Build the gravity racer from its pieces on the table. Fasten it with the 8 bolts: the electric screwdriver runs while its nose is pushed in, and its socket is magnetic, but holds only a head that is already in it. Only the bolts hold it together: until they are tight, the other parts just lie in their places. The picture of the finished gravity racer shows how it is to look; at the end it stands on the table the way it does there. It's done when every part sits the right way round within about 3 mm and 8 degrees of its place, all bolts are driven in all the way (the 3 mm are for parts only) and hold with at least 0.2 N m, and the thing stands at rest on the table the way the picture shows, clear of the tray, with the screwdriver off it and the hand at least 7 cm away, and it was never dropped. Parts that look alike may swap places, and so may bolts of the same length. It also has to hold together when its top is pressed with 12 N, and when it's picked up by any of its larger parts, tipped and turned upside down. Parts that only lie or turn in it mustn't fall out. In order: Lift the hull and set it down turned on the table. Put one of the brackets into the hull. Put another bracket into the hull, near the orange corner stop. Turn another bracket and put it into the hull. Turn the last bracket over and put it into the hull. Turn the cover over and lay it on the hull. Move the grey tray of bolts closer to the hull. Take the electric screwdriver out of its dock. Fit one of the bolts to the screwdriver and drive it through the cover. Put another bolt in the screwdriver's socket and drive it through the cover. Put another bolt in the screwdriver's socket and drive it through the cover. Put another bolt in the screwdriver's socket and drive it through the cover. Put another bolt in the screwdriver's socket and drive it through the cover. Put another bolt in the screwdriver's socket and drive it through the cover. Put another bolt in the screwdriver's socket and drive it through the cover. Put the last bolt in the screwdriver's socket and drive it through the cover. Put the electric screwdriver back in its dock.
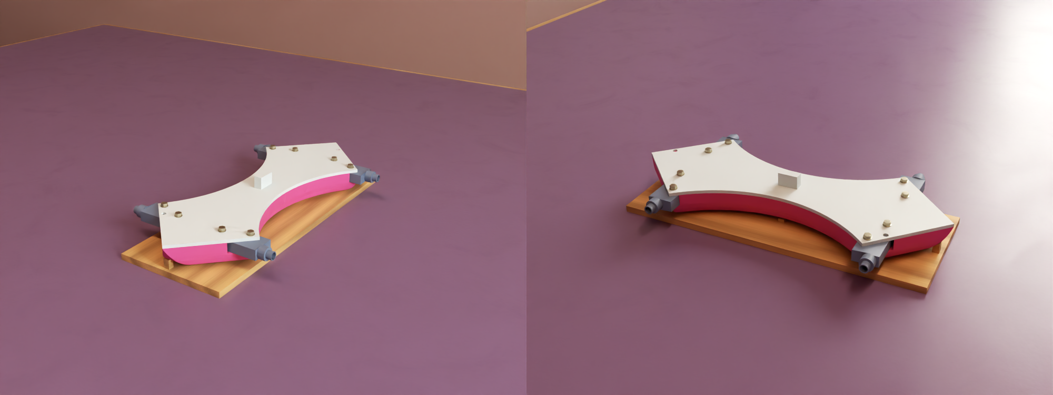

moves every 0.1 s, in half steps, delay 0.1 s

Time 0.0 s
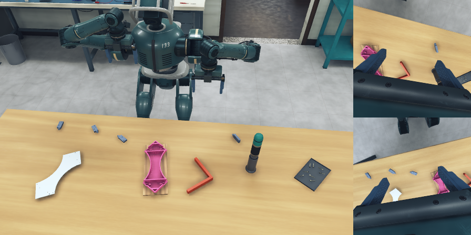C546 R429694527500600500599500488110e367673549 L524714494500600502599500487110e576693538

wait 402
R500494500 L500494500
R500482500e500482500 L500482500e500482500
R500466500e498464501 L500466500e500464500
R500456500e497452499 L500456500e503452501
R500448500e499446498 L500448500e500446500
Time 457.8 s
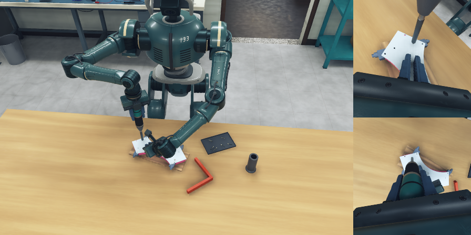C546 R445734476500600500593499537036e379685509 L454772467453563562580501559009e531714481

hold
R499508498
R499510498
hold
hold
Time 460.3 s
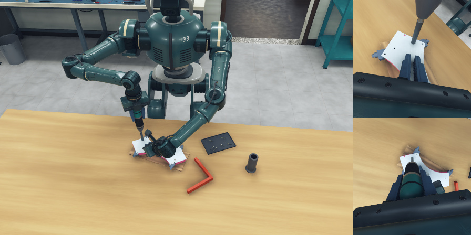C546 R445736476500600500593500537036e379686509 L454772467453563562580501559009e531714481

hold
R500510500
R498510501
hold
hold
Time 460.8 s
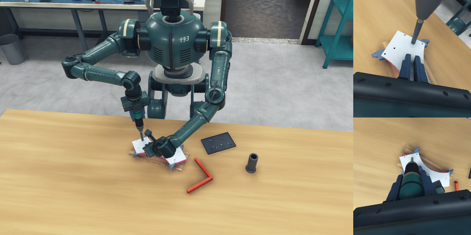C546 R445736476500600500593500537036e379686509 L454772467453563562580501559009e531714481

R500512500
hold
R499510498
hold
hold
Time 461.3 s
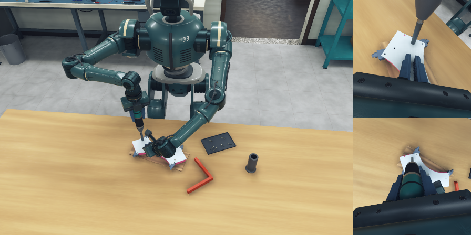C546 R445736476500600500593500537036e379686509 L454772467453563562580501559009e531714481

R498510501
hold
hold
R499510498
hold
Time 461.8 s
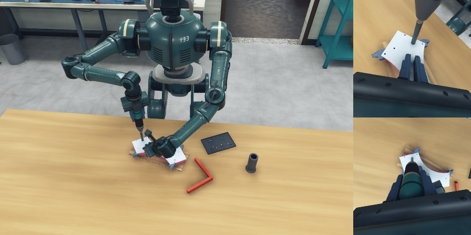C546 R445736476500600500593499537036e379686509 L454772467453563562580501559009e532714481

R500510500
hold
R498512501
hold
hold
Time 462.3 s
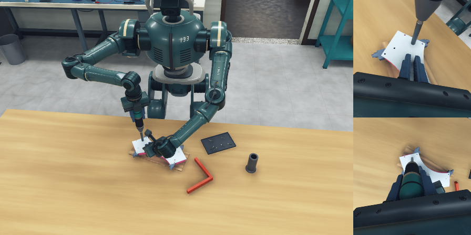C546 R445736476500600500593500537036e379686509 L454772467453563562580501559009e531714481

R500510500
hold
hold
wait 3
Re509590501
hold
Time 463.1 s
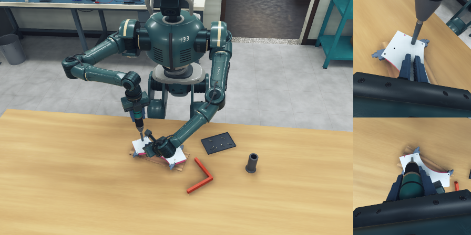C546 R445736476500600500593500537036e379686509 L454772467453563562580501559009e531714481

R497512499
hold
hold
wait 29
R499506498
R499502498e496490502
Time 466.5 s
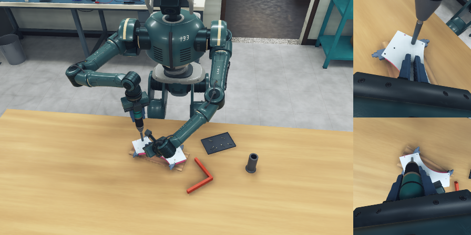C546 R445736476500600500593500537036e380697509 L454772467453563562580501560009e531713482

R498494501
R498488501e494478502
R498482501 Le502504499
R500474500e500482496
R502480499 L503502501
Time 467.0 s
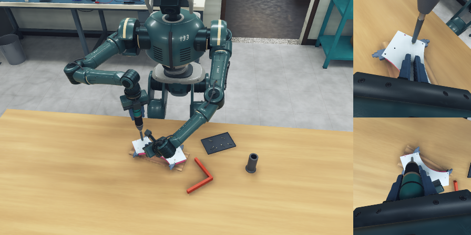C546 R445733476501600501593499537036e380693509 L454772467453563562580501559009e531713482

R501484497 L502494499
R499484498 L506478499501494493500
R503480501e500478500 L516466502505486485500
R511474506e503464497 L535472505509472470500
R524470511 L551482509514458457500e572464485
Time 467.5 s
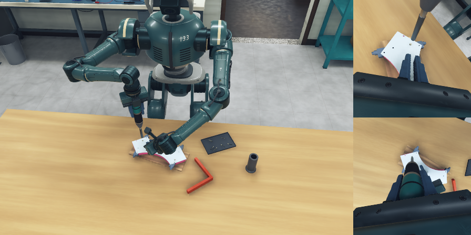C546 R446728476501600501593499537036e380689508 L457767467454565560575492566009e536710480

R544472521e526480480 L565494514519448448500
R563474530e537466474 L572496515520442444500e577456493
R575478538e547454472 L572496517518438445500
R580484540 L571500518517436447505e564452501
R578480536 L571496513516434450500
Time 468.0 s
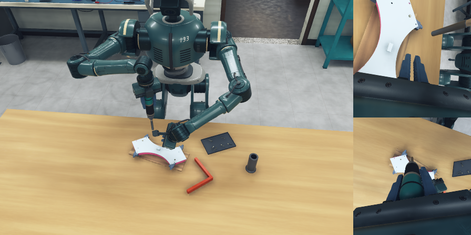C546 R461722483500600501593500537036e388681502 L475766471461578549519455587009e556699477

R572482537 L572500515514432451500
R551488528 L571504513513432453497
R533492516 L570500512511428454500e536438513
R516496506 L569502514509426455500
L571502513508426457500e536452517
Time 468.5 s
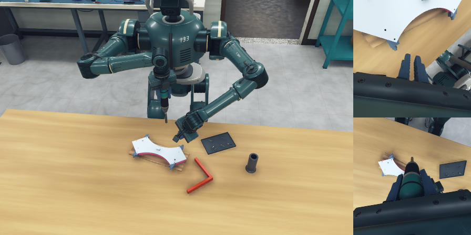C546 R475720491500600501593500537036e402676496 L494765475471589535443454568011e569682480

R500496500 L573504513506426463500e551480522
L573508513502424464500e557496528
L572510515501422467500e559506531
L570506516500420470504e561512535
L569508514498420470500e558520539
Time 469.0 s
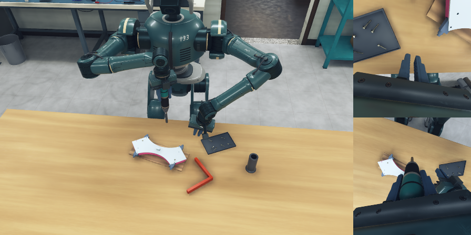C546 R476719490500600501593499537036e402675495 L513766479482596521402480507011e584677487

L570514512497418473500e553522538
L567512510496418476500e553524543
R500496500500500500500 L568510512492418477500
L567514515491420480500
L564508512489424485500e545522550
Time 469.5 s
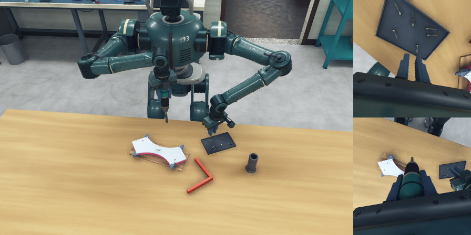C546 R476719491500600501593499537036e402676495 L532770482494600507423500436015e599682498

L549510512491442489503
L534508507494460492500
R500498500 L516504502498480496495
L505502502
hold
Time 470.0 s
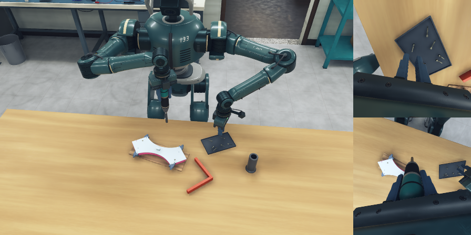C546 R476719491500600501593499537036e402676495 L542771484501600500454500411013e607685507

hold
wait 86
L500502500
L502510499
L505522496
L507530495499500498500
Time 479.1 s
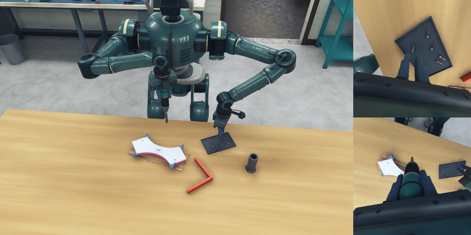C546 R476719491500600501593499537036e402676495 L542773484501600500454500411013e606686507

L509532496
L506526499
L502518499
L500514500
L500510500
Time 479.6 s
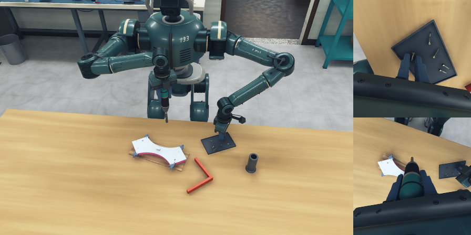C546 R476719491500600501593499537036e402676495 L543780483502600500454501411013e605689505

L500506500
hold
L500502500500500500497
hold
hold
hold
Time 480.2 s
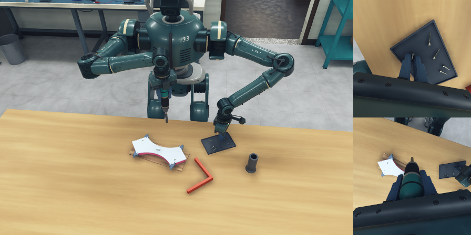C546 R476719491500600501593499537036e402676495 L543781483501600499454500411009e605689505

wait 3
L501502502500500500503
L501502502500500500503
L501502502500500500503
L500502500500500500495
hold
hold
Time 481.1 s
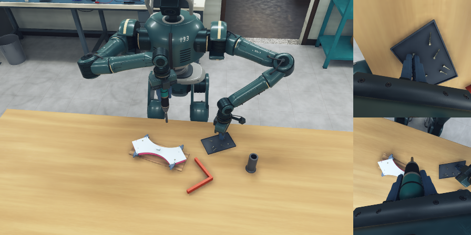C546 R476719491500600501593499537036e402676495 L543781483501600499454500411004e605689505

hold
L500502500500500500495
hold
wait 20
L501494502
L500482500501502502500
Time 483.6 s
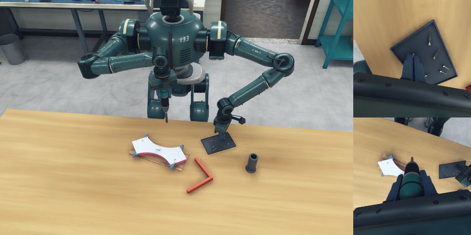C546 R476719491500600501593499537036e402676495 L543781483501600499454500411002e605689505

L488470492501514506500
L472464486500528515500
L452466479498546525500
L439468474497562534500
L435472475492570538500
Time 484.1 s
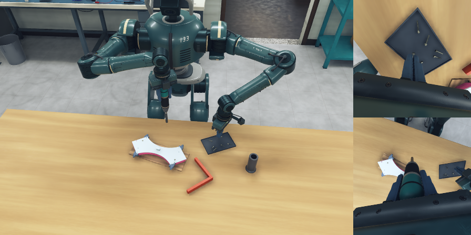C546 R476719491500600501593499537036e402676495 L537774481490600500437494423002e606687507

L436476477487572540500
L436478482480570541500
L435480486474568541500
L437482490470566543500
L439482495467562545500
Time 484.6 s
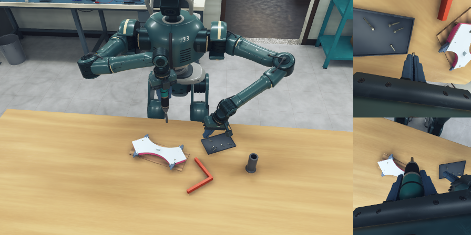C546 R476719491500600501593499537036e402676495 L520767475455589505412457480002e605689505

L440486502462558544500e496526500
L440488506456556545500
L439492511452552544500
L442496516450550545500
L443498520445546545500
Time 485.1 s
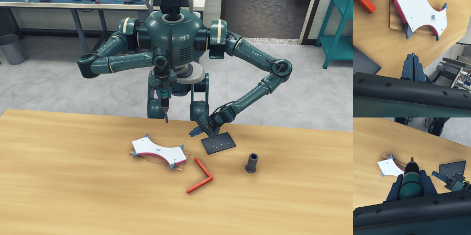C546 R476720491500600501593499537036e402675495 L503763476426566509443430544002e604699505

L445498523442540547500
L446502527440536547500
L446504532438532548500
L446506536435526547500
L451508538436518544500
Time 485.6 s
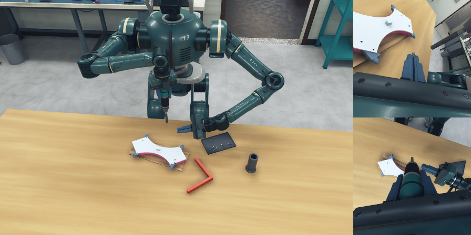C546 R476719491500600501593499537036e402675495 L488764483407534513496455589002e600720511

L457504538445514539500
L463500531459510531500
L474498520475504517500
L486496508490502507500
L494496502
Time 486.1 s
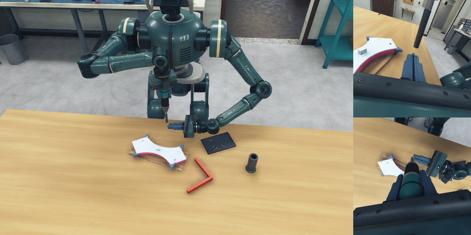C546 R476719491500600501593499537036e402675495 L478765491401509514514498599002e592737521

L498498501
hold
hold
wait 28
R500502500
R500506500
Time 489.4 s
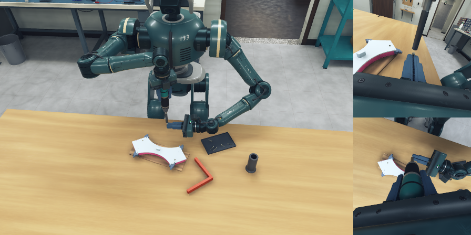C546 R476719491500600501593499537036e402675495 L477765491402509515515499599002e592737521

R500510500
R500510500
R500510500
R500510500
R498512501
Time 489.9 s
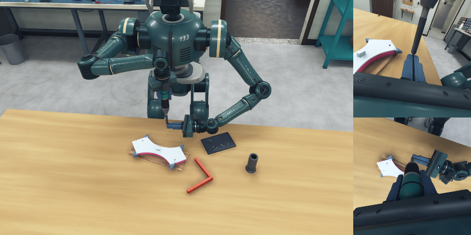C546 R476722491500600501593499537036e402677495 L477765491402509515515499599002e592737521

R499512503
R498512501
R500510500
hold
hold
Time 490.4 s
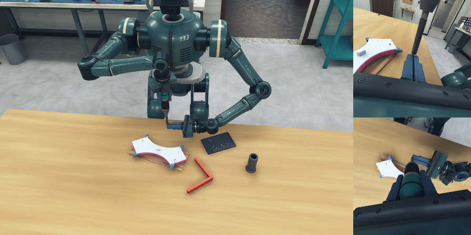C546 R476724491501600501593499537036e402678495 L477765491402510515515499599001e592737521

hold
hold
R498502501
R498498501
R500494500
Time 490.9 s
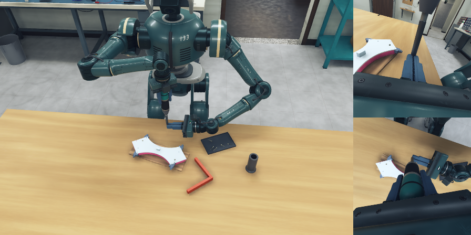C546 R476724491501600502593499537036e402678495 L477765491402510515515499599002e592737521

R499492498
R499494498
hold
hold
hold
hold
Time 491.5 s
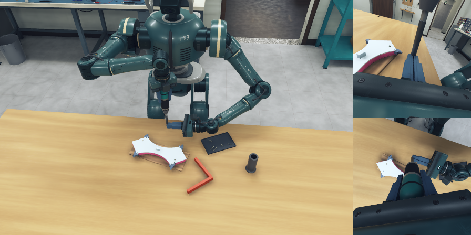C546 R476722490501600502593499537036e402677495 L477764491402509515515500599001e592737521

hold
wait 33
L501500502500500500514
L501502502500500500507
L500500500500500500505
hold
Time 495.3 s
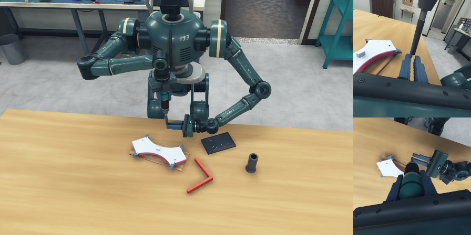C546 R475722490500600501593499537036e402677495 L477765491401509515515499599010e592737521

hold
hold
hold
L504500500
R502498499 L510500498
R506498489 L514498498
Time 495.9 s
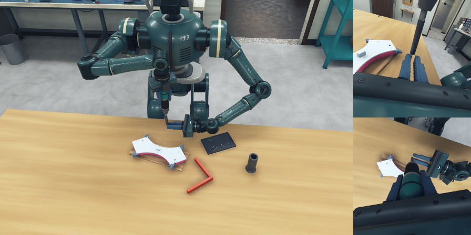C546 R475722490500600501593499537036e402677495 L477765491402509515515499599009e592737521

R513500470 L516498497
R522502445 L517496495497502499500
R533506423 L521492489497506497503
R537506413 L534484477494510492503
R536502411 L551476465492514486503e525454466
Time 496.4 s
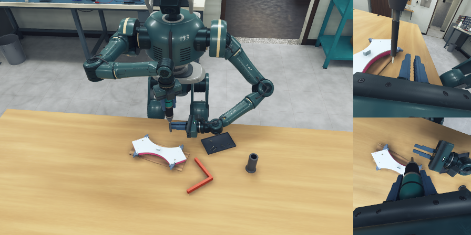C546 R481724477500600502593499537036e408678493 L483763489402511518518501598012e594735521

R532502417 L563474454490520482495
R528506427 L566474446489524479495
R521512448 L560478437485530476500
R511518474 L551486437485534476504
R502518490 L536496431485538474500
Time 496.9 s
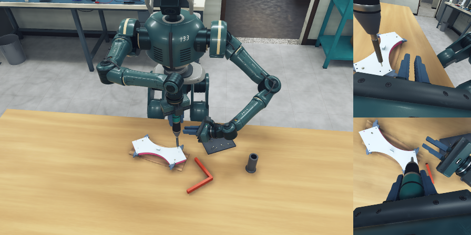C546 R489727458500600501593499537036e422679490 L499757474412532536540507591012e597723510

R498514496 L516510430484540472506
R499506498 L493522431486542471500
R500500500 L474534433486542471500
L461542445488536477500
L457546460490530482500
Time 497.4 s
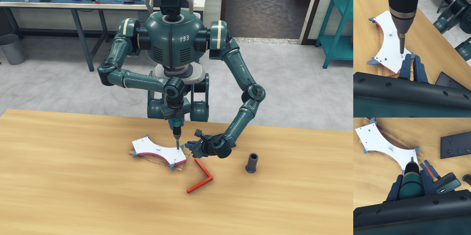C546 R489730457500600501593499537036e422681490 L500761455441556558572504569008e574717488

L466548477493520488500
L480544489495510493500
L492536497497504497500
L496524500
L497516499
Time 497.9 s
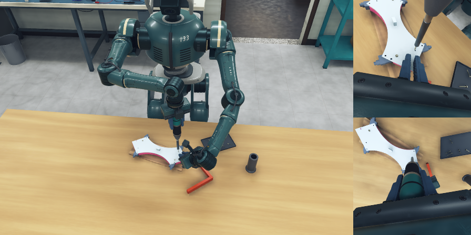C546 R489730457500600501593499537036e422681490 L494772450454563562580500559008e551716482

L497510499
hold
hold
hold
hold
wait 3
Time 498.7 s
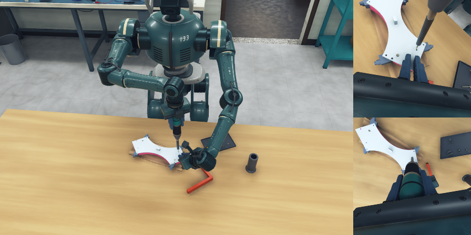C546 R489730457500600501593499537036e422681490 L494772450453563562580501559008e549716482

hold
hold
hold
hold
hold
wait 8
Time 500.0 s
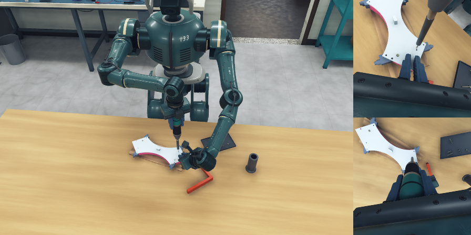C546 R489730457500600501593499537036e422681490 L494772450453563562580501559008e549716482

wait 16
R502498499
R506498498
hold
hold
R500500500
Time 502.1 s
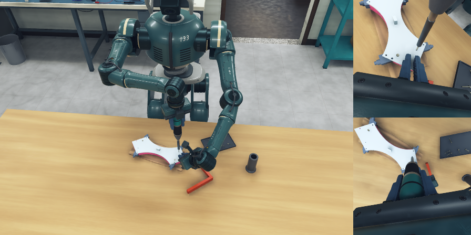C546 R489730457500600501593499537036e423681490 L494772450453563562580501559008e549716482

hold
R500502500
R502502499
hold
R500502500
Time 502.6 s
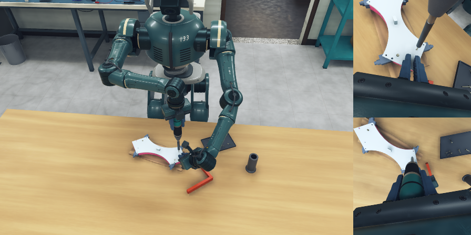C546 R489731457500600501593499537036e423682490 L494772450453563562580501559008e549716482

R500504500
R499506498
R499506498
R500506500
hold
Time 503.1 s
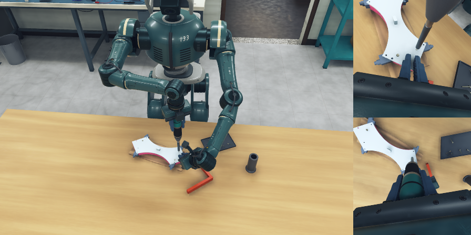C546 R489733457500600501593499537036e423683490 L494772450453563562580501559008e549716482

hold
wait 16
R500504500
R500508500
R500512500
R499512498
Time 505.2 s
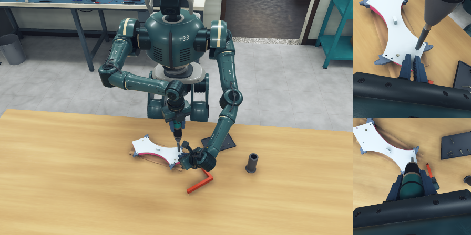C546 R489734457500600501593499537036e423683490 L494772450453563562580501559008e549716482

R499512498
hold
hold
R502510499
hold
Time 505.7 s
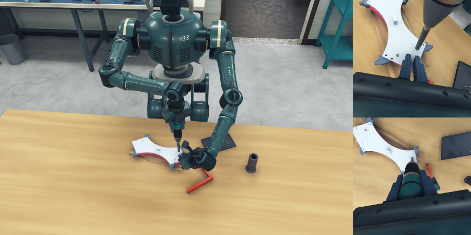C546 R489735457500600501593499537036e423684490 L494772450453563562580501559008e549716482

R499510498
R499510498
hold
hold
hold
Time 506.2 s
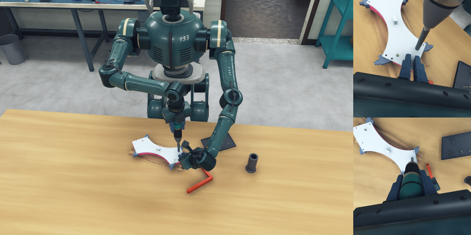C546 R489735457500600501593499537036e423684490 L494772450453563562580501559008e549716482

R499510498
hold
R500510500
hold
R499512498
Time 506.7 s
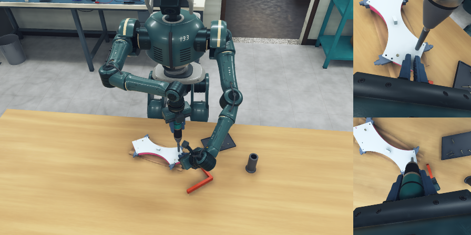C546 R489735457500600501593499537036e423684490 L494772450453563562580501559008e549716482

hold
R499510498
hold
hold
R499510498
